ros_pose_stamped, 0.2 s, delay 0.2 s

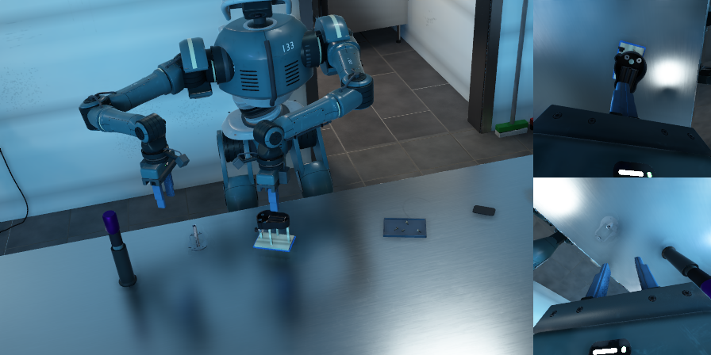R 442 -357 172, 0 0 -100, 88 -47 1, 44. L 507 -81 125, 7 -4 -100, -88 46 -8, 0. Base. Camera 1921 -257 1130, -84 10 -54, 18 98 -10
right_pose: {position: {x: 0.4418, y: -0.3575, z: 0.1725}, orientation: {x: 0.856, y: 0.517, z: 0.002, w: 0.002}}
right_gripper: {position: 0.0439}
left_pose: {position: {x: 0.5070, y: -0.0811, z: 0.1254}, orientation: {x: -0.517, y: 0.855, z: -0.035, w: 0.022}}
left_gripper: {position: 0.0000}
base: {forward: 0.0000, left: 0.0000, turn_left: 0.000}

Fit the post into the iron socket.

right_pose: {position: {x: 0.4418, y: -0.3575, z: 0.1723}, orientation: {x: 0.856, y: 0.517, z: 0.002, w: 0.002}}
left_pose: {position: {x: 0.5072, y: -0.0800, z: 0.1374}, orientation: {x: -0.517, y: 0.855, z: -0.035, w: 0.022}}
left_gripper: {position: 0.0400}
base: {forward: 0.0001, left: 0.0000, turn_left: 0.000}
